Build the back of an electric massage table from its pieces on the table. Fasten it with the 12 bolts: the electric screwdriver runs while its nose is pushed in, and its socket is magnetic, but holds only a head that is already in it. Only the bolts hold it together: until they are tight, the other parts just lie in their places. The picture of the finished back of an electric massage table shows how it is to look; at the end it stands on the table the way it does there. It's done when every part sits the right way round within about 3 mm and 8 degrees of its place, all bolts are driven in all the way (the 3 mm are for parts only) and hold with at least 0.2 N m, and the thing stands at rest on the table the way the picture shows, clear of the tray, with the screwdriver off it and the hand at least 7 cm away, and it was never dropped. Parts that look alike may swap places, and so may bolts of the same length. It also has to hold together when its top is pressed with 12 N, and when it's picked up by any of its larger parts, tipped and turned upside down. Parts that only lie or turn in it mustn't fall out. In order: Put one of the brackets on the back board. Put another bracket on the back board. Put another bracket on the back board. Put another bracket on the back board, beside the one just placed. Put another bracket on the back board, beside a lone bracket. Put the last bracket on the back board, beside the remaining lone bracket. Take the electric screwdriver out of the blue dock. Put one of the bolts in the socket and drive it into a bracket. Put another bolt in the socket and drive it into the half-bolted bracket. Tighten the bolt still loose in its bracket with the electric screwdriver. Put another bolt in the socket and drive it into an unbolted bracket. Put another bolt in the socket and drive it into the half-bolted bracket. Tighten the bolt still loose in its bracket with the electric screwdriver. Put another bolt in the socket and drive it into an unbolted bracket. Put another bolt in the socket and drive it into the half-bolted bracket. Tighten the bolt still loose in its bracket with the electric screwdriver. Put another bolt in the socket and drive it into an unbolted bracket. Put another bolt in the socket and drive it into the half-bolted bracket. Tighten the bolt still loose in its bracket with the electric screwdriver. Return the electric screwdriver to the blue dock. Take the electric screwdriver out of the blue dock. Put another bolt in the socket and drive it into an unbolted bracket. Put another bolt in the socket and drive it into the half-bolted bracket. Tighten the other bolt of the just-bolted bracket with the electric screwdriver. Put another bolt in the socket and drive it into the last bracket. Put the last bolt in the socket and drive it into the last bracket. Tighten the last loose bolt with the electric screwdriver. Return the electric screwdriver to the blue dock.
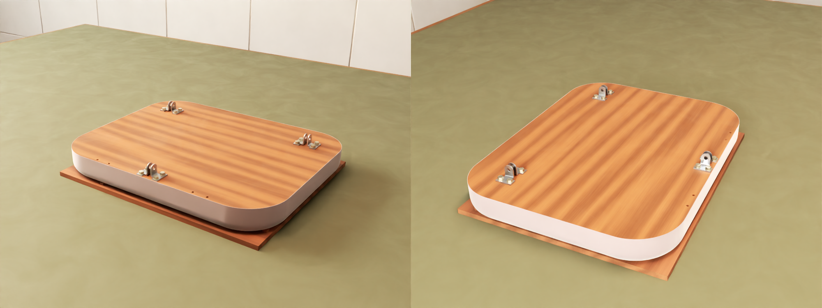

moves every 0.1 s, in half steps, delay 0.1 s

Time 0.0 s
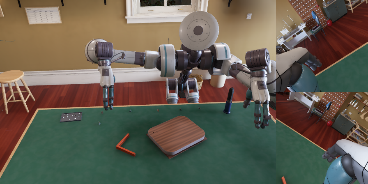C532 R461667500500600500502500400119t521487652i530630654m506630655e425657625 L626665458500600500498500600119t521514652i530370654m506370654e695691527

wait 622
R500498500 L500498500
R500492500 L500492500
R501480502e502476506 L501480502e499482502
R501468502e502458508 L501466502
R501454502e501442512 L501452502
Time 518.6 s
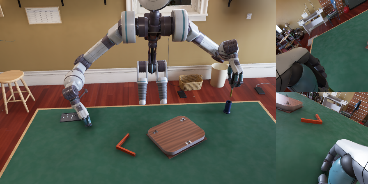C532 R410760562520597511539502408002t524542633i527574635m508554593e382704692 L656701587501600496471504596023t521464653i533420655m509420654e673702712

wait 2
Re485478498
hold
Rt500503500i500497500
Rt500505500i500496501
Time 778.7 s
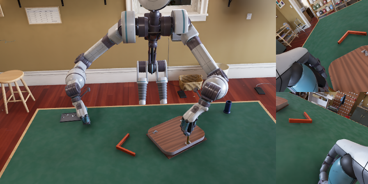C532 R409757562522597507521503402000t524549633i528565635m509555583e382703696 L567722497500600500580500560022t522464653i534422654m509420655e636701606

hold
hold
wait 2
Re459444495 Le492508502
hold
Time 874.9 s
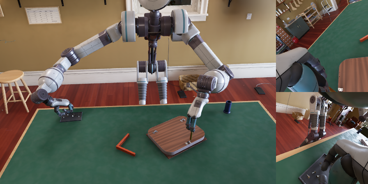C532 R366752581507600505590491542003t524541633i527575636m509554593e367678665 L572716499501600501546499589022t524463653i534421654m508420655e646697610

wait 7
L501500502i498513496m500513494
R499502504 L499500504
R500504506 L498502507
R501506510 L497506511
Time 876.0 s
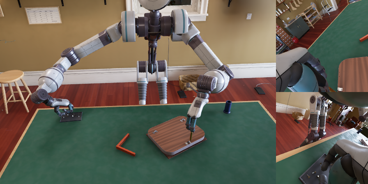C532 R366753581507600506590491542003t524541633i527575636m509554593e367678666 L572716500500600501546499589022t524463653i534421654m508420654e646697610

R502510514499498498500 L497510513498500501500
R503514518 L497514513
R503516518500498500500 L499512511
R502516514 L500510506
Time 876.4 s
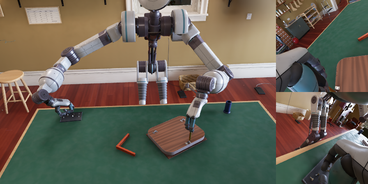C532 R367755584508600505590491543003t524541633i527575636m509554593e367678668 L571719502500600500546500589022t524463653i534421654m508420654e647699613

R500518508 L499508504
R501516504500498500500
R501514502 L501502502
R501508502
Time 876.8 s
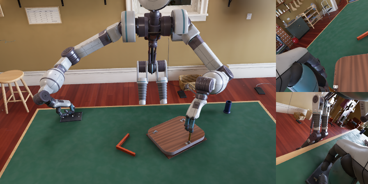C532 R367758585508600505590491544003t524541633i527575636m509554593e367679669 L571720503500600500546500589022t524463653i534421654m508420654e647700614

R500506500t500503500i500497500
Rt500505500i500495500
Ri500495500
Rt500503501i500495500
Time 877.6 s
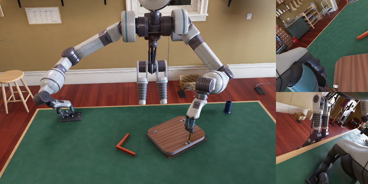C532 R367759585507600505589491544000t524547633i528567636m509554593e367679669 L571721503500600500546500589022t524463653i534421654m508420654e647700614

Rm500499496
Rt501503499i501497499m500499496
Rm500500496
Rm500500496
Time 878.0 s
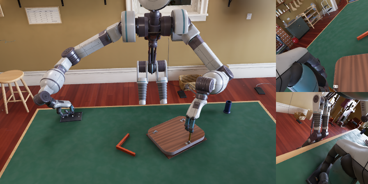C532 R367759585507600505589491544000t524547632i528567635m509554589e367679669 L571720503500600500546500589022t524463653i534421654m508420654e647700614

Ri500496498m500500496
Rt500504499m500500496
Rm500500496
Rt501504499m500500496e521544507 Le474528505
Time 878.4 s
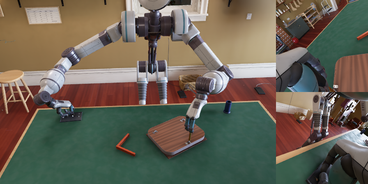C532 R367759585507600505589491544000t524547632i528567635m509554583e367679668 L571720503500600500546500589022t524463653i534421654m508420654e647700614

Rm500501497
R501504502m500501498
Rm500501498
Rm500501499
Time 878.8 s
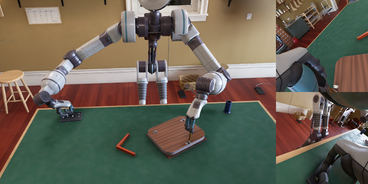C532 R367759585507600505589491544000t524547633i527568635m509555579e370685669 L571720503500600500546500589022t524463653i534421654m508420654e644703614

Rm500501499
hold
hold
hold
hold
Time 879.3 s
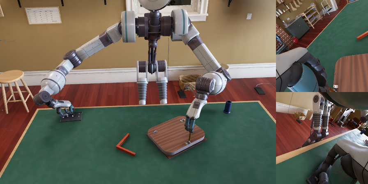C532 R367759585507600505589491544000t524547633i527568635m509556579e370685669 L571720503500600500546500589022t524463653i534421654m508420654e644704614

hold
hold
hold
hold
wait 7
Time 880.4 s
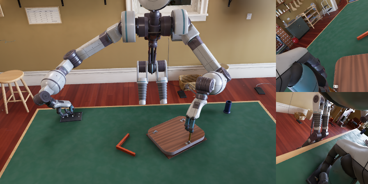C532 R367759585507600505589491544000t524547633i527568635m509556579e370685669 L571720503500600500546500589022t524463653i534421654m508420654e644704614

hold
hold
hold
hold
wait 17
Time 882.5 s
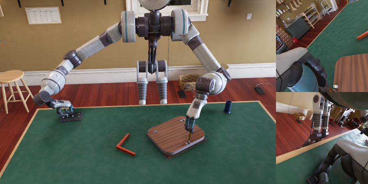C532 R367759585507600505589491544000t524547633i527568635m509556579e370685669 L571720503500600500546500589022t524463653i534421654m508420654e644704614

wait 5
Rt500504499
hold
hold
hold
hold
R501498502
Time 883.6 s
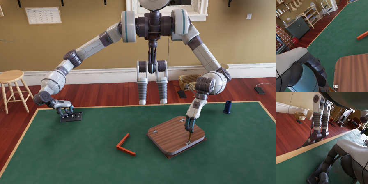C532 R367759585507600505589491544000t524547633i527568635m509556579e370685669 L571720503500600500546500589022t524463653i534421654m508420654e644704614

R502492501500502500500
R506482498501506504500 L500498500
R511474493503512510500i501495497 L500498500
R522472488505520517500 L500500500
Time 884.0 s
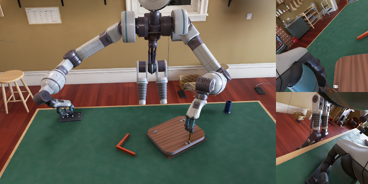C532 R368757585506600506591492541000t524548633i527568636m509556579e369683671 L571721503500600500546500589022t524463653i534421654m508420654e644704614

R529478484506528521500
R535486482504532522500 L500502500
R534488480503534520500
R534492480503534520500 L498500501
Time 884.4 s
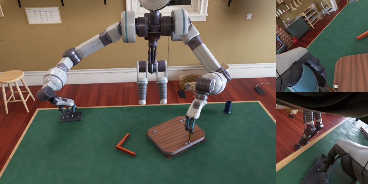C532 R373753582492599510597506523000t524548633i527568635m509556579e368681673 L571721503500600500546500589022t524463653i534421654m508420654e644704614

R534494480501536518500
R535498482498538515500
R533498483497538513500 L498502501
R532498481497538511500
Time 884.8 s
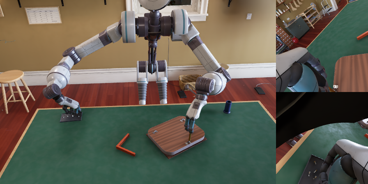C532 R380751578482597515598518497000t524548633i527568635m509556579e368681676 L571721503500600500546500589022t524463653i534421654m508420654e644704614

R530500481495538512500 L498502499
R531500483494538510500 L498504499
R529498484494538508500
R527500484493540506500
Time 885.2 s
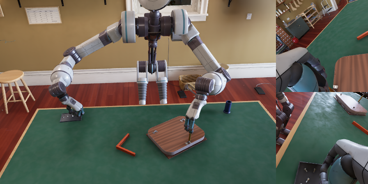C532 R386751575479596518592526471000t524548633i527568635m509556579e368683679 L571721503501600500546500589022t524463653i534421654m508420654e643704614

R524500483491540505500
R525502485490540503500
R527502484490538503500
R527504484490538503500
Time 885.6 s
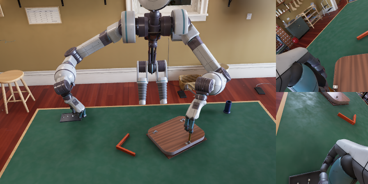C532 R391751572481596519579526444000t524548633i527568635m509556579e369686684 L571721503501600500546500589022t524463653i534421654m508420654e643704614

R525502485490538501500
R523502487489540499500
R522504488489540499500
R522504488489538499500t501503498
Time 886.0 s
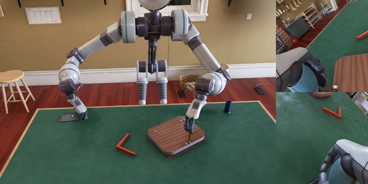C532 R396752569486597518560523423000t524548633i527568635m509556579e372691688 L571721503501600500546500589022t524463653i534421654m508420654e643704614

R522506488487538499500
R521506486487538497500
R522508488486538495500 L500504500
R522508488486538495500
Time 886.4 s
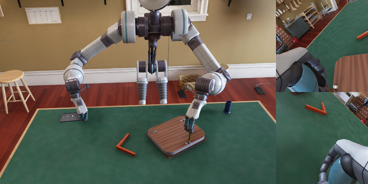C532 R400753566491599514540516410000t524547633i527567635m509556579e376696692 L571721503501600500546500589022t524463653i534421654m508420654e643704614

R522510490486538495500
R520510490486536495500
R517514493486536495500
R515518494486534495500
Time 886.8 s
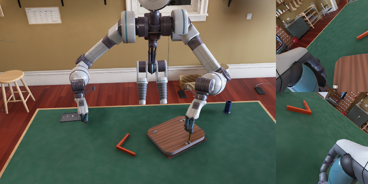C532 R405754564498600506515507401000t524547632i527567635m509556579e385707697 L571721503501600500546500589022t524463653i534421654m508420654e643704614

R513522494486530495500
R509520495489520497500
R506516498494512500500t500503499i501497498
R502510499t500501500i500499500
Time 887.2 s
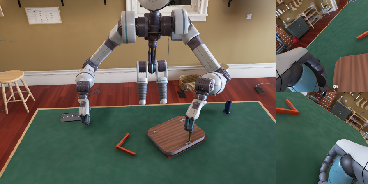C532 R408758562502600498494498400000t524547632i527567635m509556579e396717702 L571721503500600500546500589022t524463653i534421654m508420654e643704614

Rt500499500i500501500
R498500501
R498496501t500498500i500501500
R498492501501496498500t500497500i499504500m500499503
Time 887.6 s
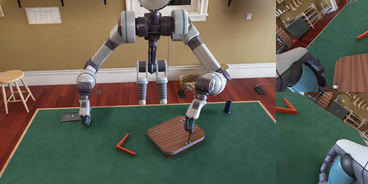C532 R408759562502600497492497400000t524547633i528568635m509556579e397718703 L571721503501600500546500589022t524463653i534421654m508420654e643704614

R498488499502492493500t500495500i499506500m500498508
R494486500502486491500m500498509
R492486500503482487500m500499509
R488486501504478484500t500500501i500501500m500500506
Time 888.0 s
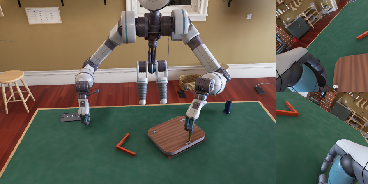C532 R407757562505600498497498400001t524542633i527574635m509554586e394715702 L571721503500600500546500589022t524463653i534421654m508420654e643704614

R486486502505478482500m499501504
R484488502506478484500
R486492502506480486500
R488494501505484488500m500500501
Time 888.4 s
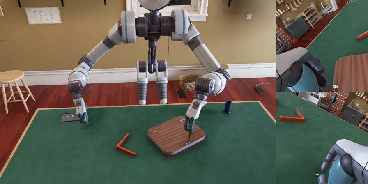C532 R405754563516599502512500401002t524542634i527575635m508554592e386708700 L571721503501600500546500589022t524463653i534421654m508420654e643704614

R492496500506490490500
R496498501503494495500
hold
hold
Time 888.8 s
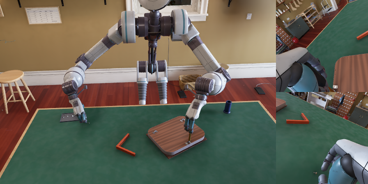C532 R404753563521597507521502402002t524542634i527575635m508554593e383705697 L571721503501600500546500589022t524463653i534421654m508420654e643704614

hold
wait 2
Re475466499 Le463538508
hold
hold
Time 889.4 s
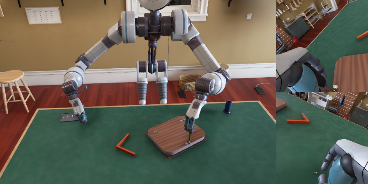C532 R404753563521598507521503402002t524542634i527575635m508554593e380700697 L571721503500600500546500589022t524463653i534421654m508420654e639708615

hold
hold
hold
hold
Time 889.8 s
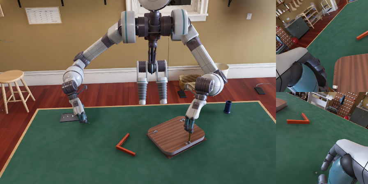C532 R404753563521597507521502402002t524542634i527575635m508554593e380700698 L571721503500600500546500589022t524463653i534421654m508420654e639708615

hold
hold
hold
hold
hold
hold
hold
hold
Lm500513495
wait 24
L501500498500504500500
R504502499 L501492498500508500500
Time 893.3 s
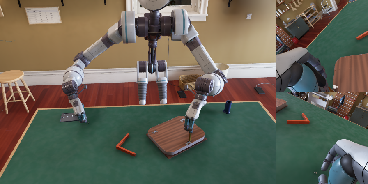C532 R404753563521597507521502402002t524542634i527575635m508554593e380700698 L570721503500600500546500589022t524463653i534421654m508420654e639708615

R508504498500502500500 L501480496500516500500
R512508497500504500500 L500468492500526500500
R515510496499506498500 L501464487500534500500
R518514497499506498500 L501472487500536500500
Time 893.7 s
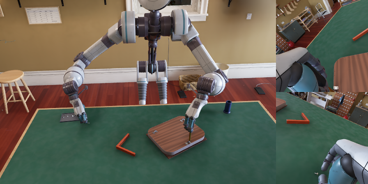C532 R406754563522597507519502402002t524542634i527575635m508554593e381702697 L571717502501600500559500581022t524463653i534421654m508420654e640704611

R516516498500506500500 L501486487501530502500
R512518497500506500500 L500498492501522502500
R510518497500504500500 L499504496501512502500
R506516498500504500500 L500502500500506500500
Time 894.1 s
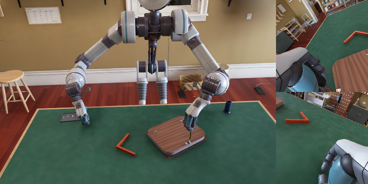C532 R409758562523597506515502401002t524542634i527575635m508554593e383705698 L571715499500600500573500568022t524463653i534421654m508420654e639701608

R502512499
R501508502
Rt500504500i500496500
Rt500505500i500495500
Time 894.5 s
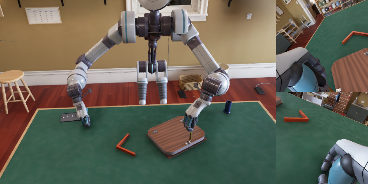C532 R409760562523597506514502401002t524542633i527575635m508554593e384705698 L571716499500600500574500567022t524463653i534421654m508420654e639701608

R500502500i501495500
Rt500504500i501495500
Rt500503500i501495500
Rt500503500
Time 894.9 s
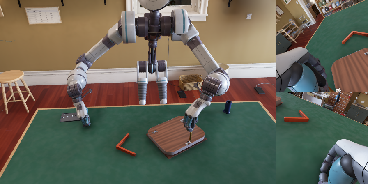C532 R409760562522597505514502401000t524547633i528569636m508554593e384705698 L571716499500600500574500567022t524463653i534421654m508420654e639701608

Rt500499499i500499499
Rt500501498i500498498m500500498
Rm500499496
Rt500502499i500498499
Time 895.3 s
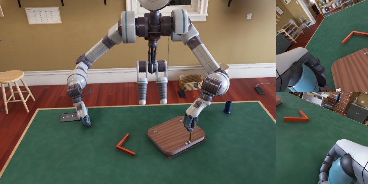C532 R409760562522597506514503401000t524549632i528566635m508554592e384706698 L571716499500600500574500567022t524463653i534421654m508420654e639701608

Ri500498499m500500496
Rt500503499m500500496
R500498500i501497499m500500496
R500494500i500499500m500500496
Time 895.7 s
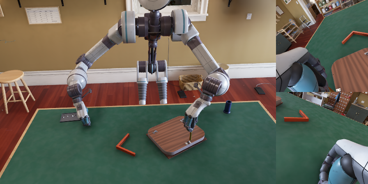C532 R409760562522597506514502401000t524549632i528565634m508554587e384706698 L571716499500600500574500567022t524463653i534421654m508420654e639701608

R500490500
R500488500t501502499m500501498 L500498500
R500486500
R498488501i500498499m500501500
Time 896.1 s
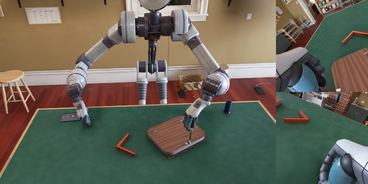C532 R409758562522597506514502401000t524549632i528565635m508554583e383705698 L571716499500600500574500567022t524463653i534421654m508420654e639701608

R500492500
R500496500
hold
hold
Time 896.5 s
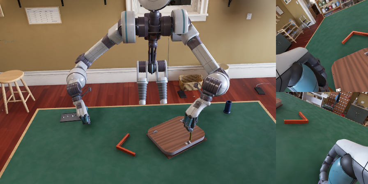C532 R409757562522597506514502401000t524549632i528565635m508555583e383704698 L571716499500600500574500567022t524463653i534421654m508420654e639701608

R501500502
Re453436494
hold
hold
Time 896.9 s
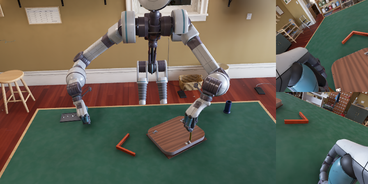C532 R409756562522597506514503401000t524549632i528565635m508555583e377696697 L571715499500600500574500567022t524463653i534421654m508420654e639701608

hold
hold
hold
hold
hold
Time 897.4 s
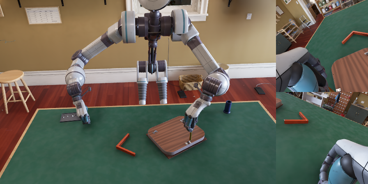C532 R409756562522597506514503401000t524549632i528565635m508555583e377696697 L571716499500600500574500567022t524463653i534421654m508420654e639701608

hold
hold
hold
hold
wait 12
